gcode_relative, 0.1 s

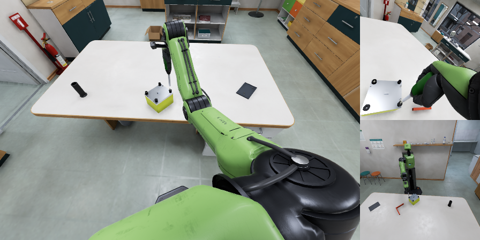R 705 -199 1029, -1 1 -100, 99 -14 -1, 28, tips 14 24 124, 23 67 125, 5 66 125, -10 43 56. Base. Head -22 56. Camera 116 -27 1435, 52 -21 -83, -38 -93 0

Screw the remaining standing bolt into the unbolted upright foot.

G91 G1 X1.2 Y1.6 Z-4.1 A-0.2 B-0.2 C0.1 S12.9
